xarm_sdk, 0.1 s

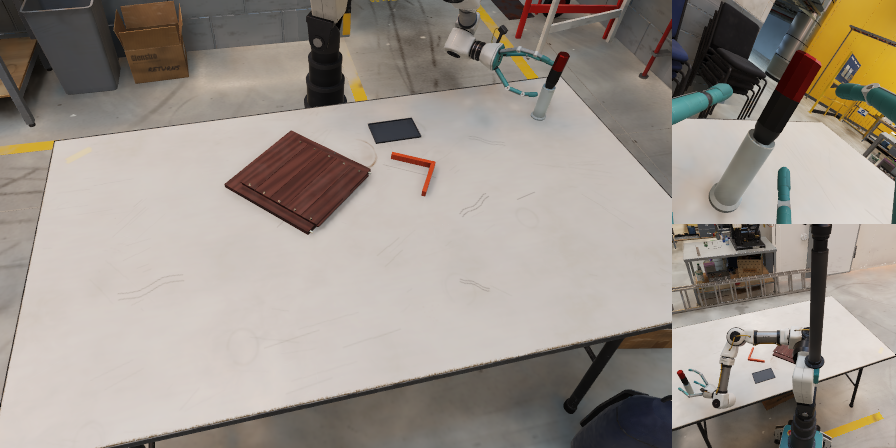R 722 5 915, 97 -26 2, -26 -97 2, 120, tips 0 -66 200, 57 33 200, -57 33 200. Base. Camera 604 -1507 1783, -23 62 -76, 94 35 1
arm.set_servo_cartesian([721.8, 4.8, 915.3, 51.0, -88.6, 114.0])
arm.set_gripper_position(581)
arm.move_thumb(0.0, -66.2, 199.6)
arm.move_index(57.2, 33.2, 199.6)
arm.move_middle(-57.3, 33.0, 199.6)
base.move(0.0, 0.0, 0.0)

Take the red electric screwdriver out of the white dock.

arm.set_servo_cartesian([690.1, 13.0, 927.6, 49.6, -88.6, 115.3])
arm.set_gripper_position(584)
arm.move_thumb(0.0, -66.1, 199.5)
arm.move_index(57.5, 33.5, 199.6)
arm.move_middle(-57.2, 32.8, 199.5)
base.move(-0.2, 0.0, 0.0)
